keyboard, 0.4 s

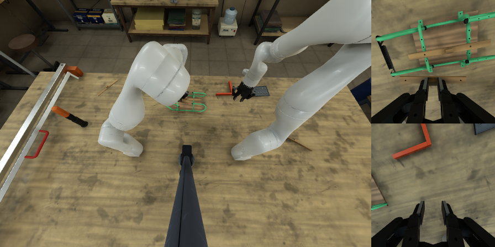R 335 648 463, -1 100 0, 96 1 -29, 34. L -46 656 467, -1 100 0, 97 1 -24, 17. Camera 803, 0 91 41, 100 0 0

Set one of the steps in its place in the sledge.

R> d89 r1 s13 e4 L> d36 f36 s19 q8 x4
